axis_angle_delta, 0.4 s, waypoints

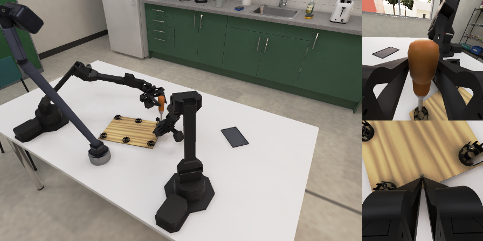R 271 -151 782, -2 54 -84, 100 -4 -5, 2. L 359 -132 927, -31 -94 -16, -95 31 3, 37. Camera -491 -757 1633, 68 40 -62, 52 -86 0

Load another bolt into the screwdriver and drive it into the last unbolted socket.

right position: 0.0 0.0 0.0; rotation: -0.43 -0.53 0.73 0.1; gripper: 0.0
left position: 0.0 0.0 0.0; rotation: 0.70 -0.72 0.01 0.1; gripper: 3.2
